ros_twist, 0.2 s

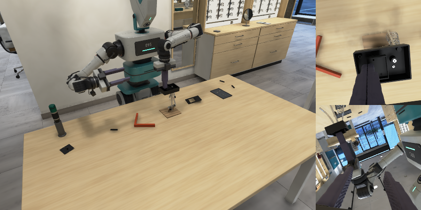R 332 -276 329, 0 100 0, -86 0 50, 63. L 408 -49 214, 0 0 -100, 9 100 0, 0. Base. Camera 1342 -708 784, -71 46 -53, 56 83 -3

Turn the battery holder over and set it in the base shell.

right_twist: {linear: {x: 0.000, y: 0.000, z: 0.000}, angular: {x: 0.00, y: 0.00, z: 0.00}}
right_gripper: {position: 0.063}
left_twist: {linear: {x: 0.002, y: 0.003, z: -0.034}, angular: {x: 0.00, y: 0.00, z: 0.00}}
left_gripper: {position: 0.000}
cmd_vel: {linear: {x: 0.000, y: 0.000}, angular: {z: 0.00}}
